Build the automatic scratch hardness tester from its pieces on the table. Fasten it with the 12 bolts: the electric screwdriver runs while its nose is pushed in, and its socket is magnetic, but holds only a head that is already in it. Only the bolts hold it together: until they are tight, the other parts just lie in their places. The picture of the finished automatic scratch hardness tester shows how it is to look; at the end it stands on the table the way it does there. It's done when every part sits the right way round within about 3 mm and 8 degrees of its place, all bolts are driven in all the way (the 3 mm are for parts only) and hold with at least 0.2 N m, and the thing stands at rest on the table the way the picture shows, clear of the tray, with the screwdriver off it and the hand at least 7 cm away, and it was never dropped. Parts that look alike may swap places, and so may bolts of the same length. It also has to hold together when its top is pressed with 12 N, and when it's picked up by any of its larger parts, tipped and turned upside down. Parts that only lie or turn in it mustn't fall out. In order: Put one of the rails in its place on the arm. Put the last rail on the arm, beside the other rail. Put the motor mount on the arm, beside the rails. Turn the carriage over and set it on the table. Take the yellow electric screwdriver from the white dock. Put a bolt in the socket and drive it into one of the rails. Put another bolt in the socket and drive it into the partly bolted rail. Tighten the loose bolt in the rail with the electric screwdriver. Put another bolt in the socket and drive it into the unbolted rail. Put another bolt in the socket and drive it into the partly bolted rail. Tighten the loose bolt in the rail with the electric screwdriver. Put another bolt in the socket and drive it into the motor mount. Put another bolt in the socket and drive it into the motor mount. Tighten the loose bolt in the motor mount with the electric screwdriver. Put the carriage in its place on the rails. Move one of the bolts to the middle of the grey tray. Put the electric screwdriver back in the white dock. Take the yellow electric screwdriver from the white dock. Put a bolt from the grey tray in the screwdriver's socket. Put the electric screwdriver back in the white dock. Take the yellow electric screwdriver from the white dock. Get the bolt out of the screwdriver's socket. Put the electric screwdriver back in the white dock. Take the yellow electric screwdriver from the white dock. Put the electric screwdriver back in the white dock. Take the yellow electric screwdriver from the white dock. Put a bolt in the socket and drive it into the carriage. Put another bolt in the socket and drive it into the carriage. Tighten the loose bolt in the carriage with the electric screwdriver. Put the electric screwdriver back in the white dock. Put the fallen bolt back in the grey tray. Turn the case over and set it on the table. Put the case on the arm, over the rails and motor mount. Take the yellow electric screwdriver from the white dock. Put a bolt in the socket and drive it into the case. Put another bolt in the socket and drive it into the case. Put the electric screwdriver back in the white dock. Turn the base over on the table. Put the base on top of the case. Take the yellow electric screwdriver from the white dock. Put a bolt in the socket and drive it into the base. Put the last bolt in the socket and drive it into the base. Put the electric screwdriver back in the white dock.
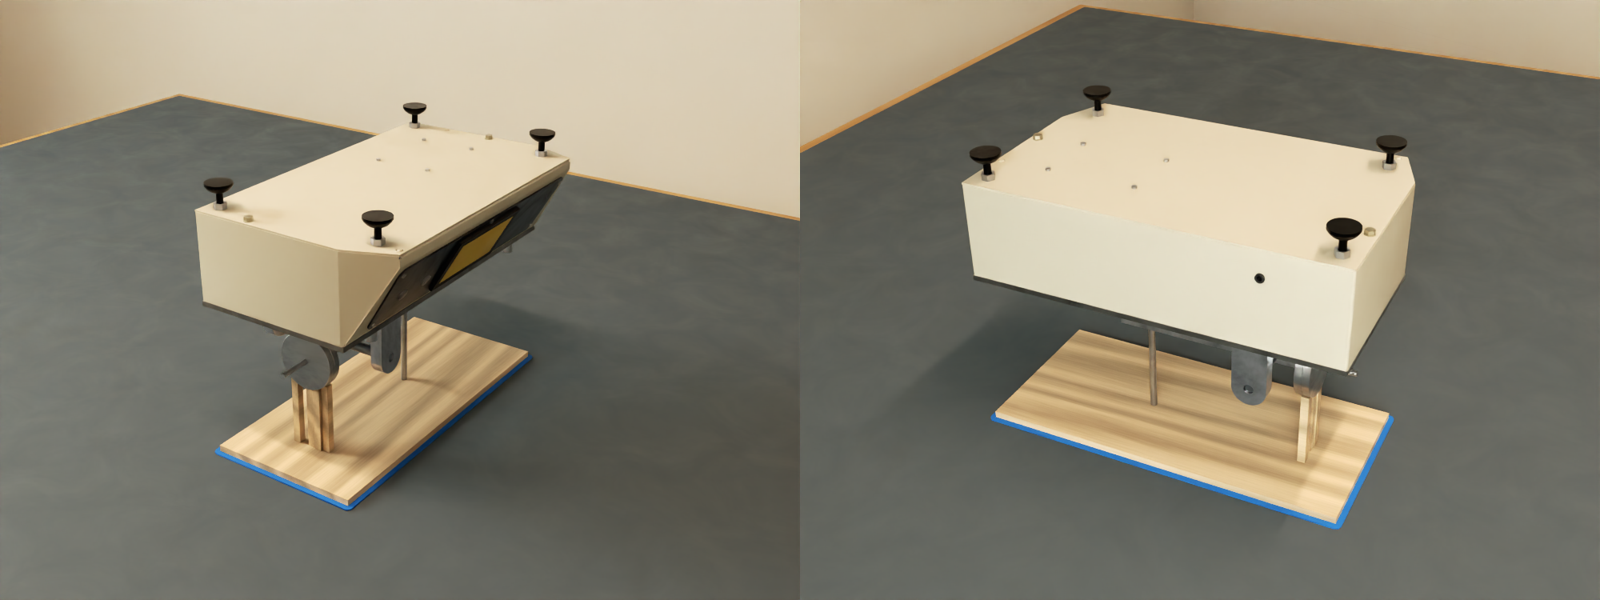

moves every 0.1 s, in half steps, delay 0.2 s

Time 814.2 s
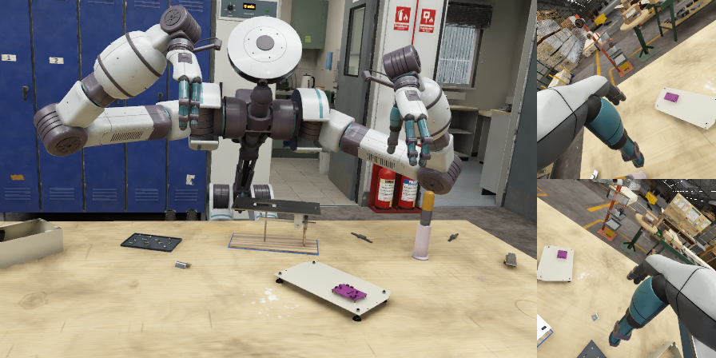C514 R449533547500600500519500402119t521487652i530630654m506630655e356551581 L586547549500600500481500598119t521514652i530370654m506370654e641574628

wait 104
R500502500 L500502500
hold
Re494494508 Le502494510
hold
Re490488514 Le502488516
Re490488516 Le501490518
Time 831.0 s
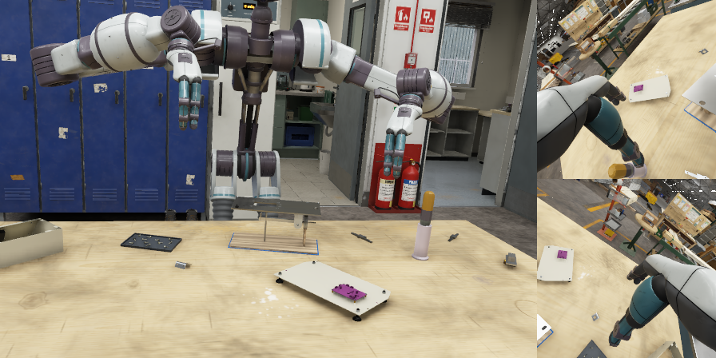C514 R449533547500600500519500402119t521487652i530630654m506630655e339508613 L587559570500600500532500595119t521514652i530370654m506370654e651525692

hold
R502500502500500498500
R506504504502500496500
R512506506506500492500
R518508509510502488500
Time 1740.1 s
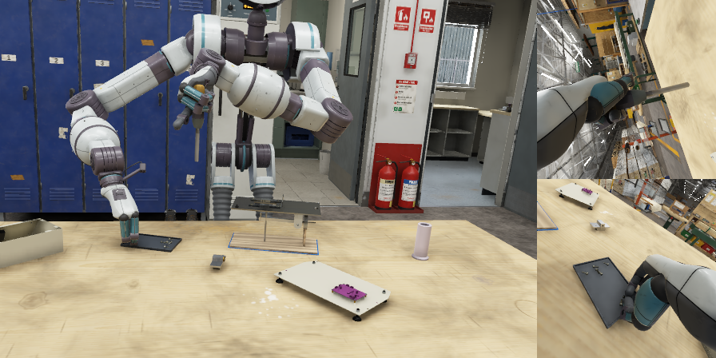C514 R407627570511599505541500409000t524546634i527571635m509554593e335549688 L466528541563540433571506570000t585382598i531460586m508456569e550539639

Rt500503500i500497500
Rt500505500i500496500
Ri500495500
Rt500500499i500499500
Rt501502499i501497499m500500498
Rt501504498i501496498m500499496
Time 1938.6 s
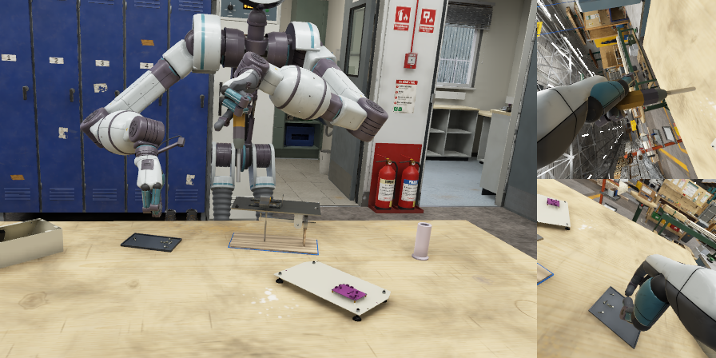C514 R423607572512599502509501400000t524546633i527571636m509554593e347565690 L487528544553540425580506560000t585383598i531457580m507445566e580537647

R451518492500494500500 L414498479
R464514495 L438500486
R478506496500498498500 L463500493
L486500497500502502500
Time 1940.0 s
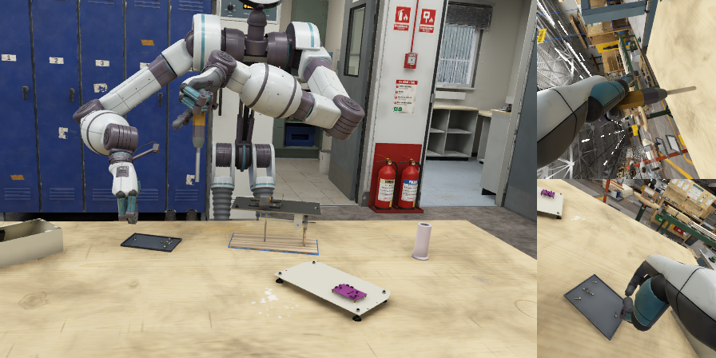C514 R408611570512599502514500401000t524546633i527571636m509554593e339558694 L465528539550540423582506557000t585383598i531457580m507445566e559536639

hold
R500500500
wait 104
R506504501500494500500t500497500i500503500
R514508501500486500500
R526516501498474500500
R538522501498460500500 L500498500
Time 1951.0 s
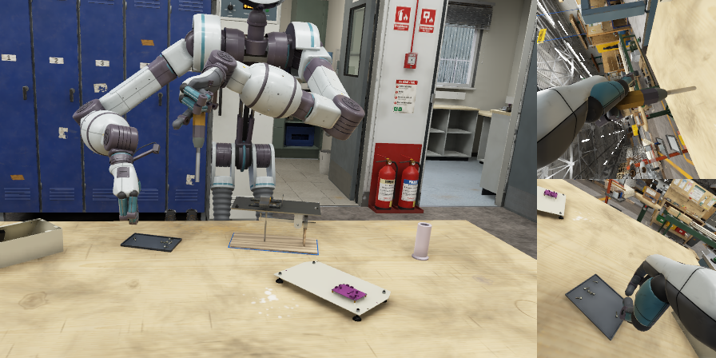C514 R409612570512599503517501401000t524545633i527572636m509554593e339557694 L465528539550540423582506557000t585383598i531457580m507445566e559536639

R548532503500448500500
R555534502500442500500
R553536502500444500500
R546534503500452498500
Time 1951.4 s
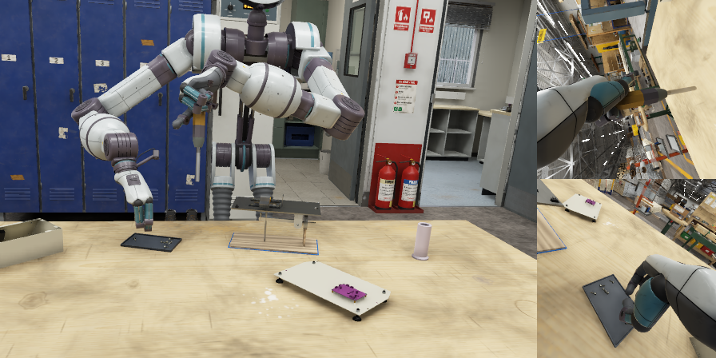C514 R418617571510599505546500411001t524543633i527574636m509554593e340556689 L465528539550540423582506557000t585383598i531457580m507445566e559536639

R534528503500466498500
R522524502500480498500
R512518500500490498500
R504514501
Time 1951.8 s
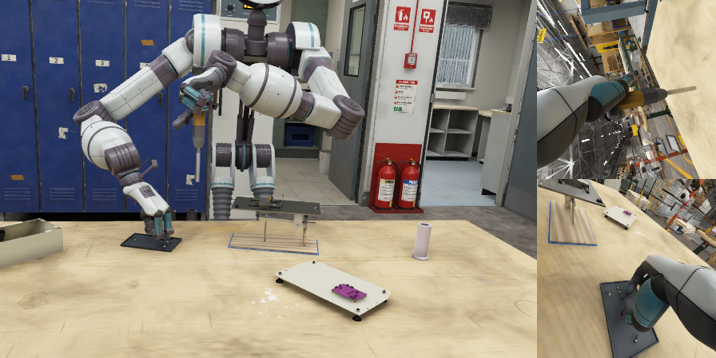C514 R426624571508599508571500430001t524543633i527574636m509554593e345557681 L465528539550540423582506557000t585383598i531457580m507445566e559536639

R498506502
R495502503
R493500505
R489500504
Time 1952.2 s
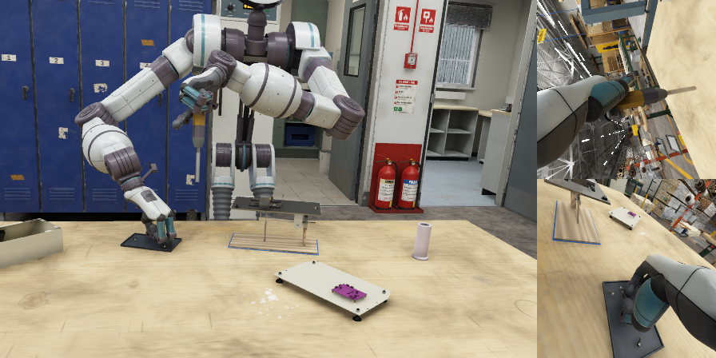C514 R427627571509599509573499432001t524543633i527574636m509554593e346559680 L465528539550540423582506557000t585383598i531457580m507445566e559536639

R487500504
R487502506
R489502506
R493500505
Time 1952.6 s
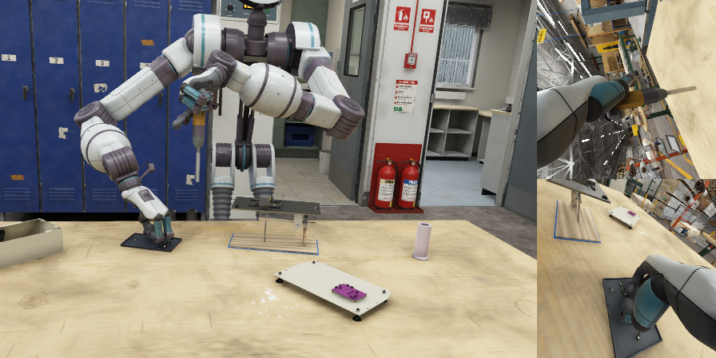C514 R425627572509599508573499431001t524543633i527574636m509554593e345558681 L465528539550540423582506557000t585383598i531457580m507445566e559536639

R498496502
R500490502t500501500i500499500
R498482502500508500500
R496478501500520500500t500504499i500497499m500500499
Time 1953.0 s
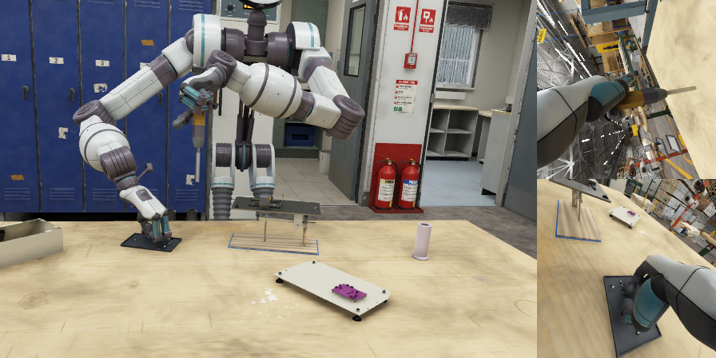C514 R424626573509599508573499431001t524543633i527574636m509554593e344557682 L465528539550540423582506557000t585383598i531457580m507445566e559536639

R492476500500536500500t501506497i501494497m500500496
R490478500500550500500t501508496i501493496
R490480500500560500500t501506497m500500496
R490482500500564502500t500503499i500498499m500500496
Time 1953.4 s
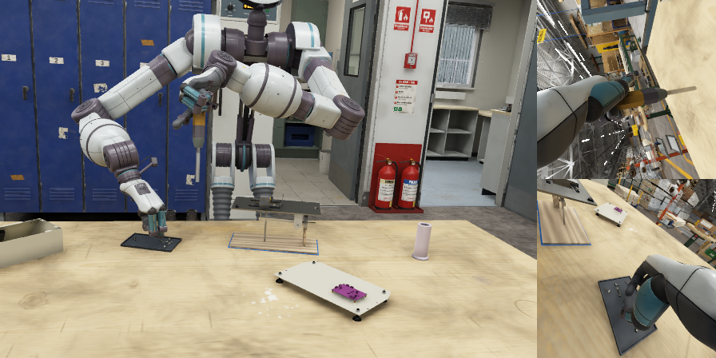C514 R422622573510599507558500419000t525547632i528569634m509554591e342556684 L465528539550540423582506557000t585383598i531457580m507445566e559536639

R490482500498564502500t499496503i499504503m500500503
R492484500498560502500m500499504
R493488503500548502500
R494492501500534502500m500501503
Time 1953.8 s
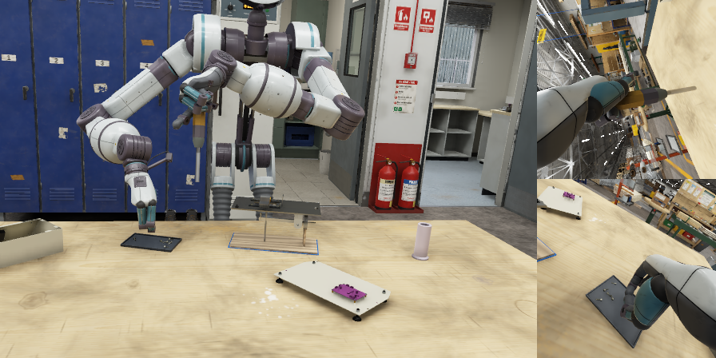C514 R420618573513599502517500401000t525549632i527569634m509554589e343562692 L465528539550540423582506557000t585383598i531457580m507445566e559536639

R496496499500520502500
hold
R502500500500502502500
hold
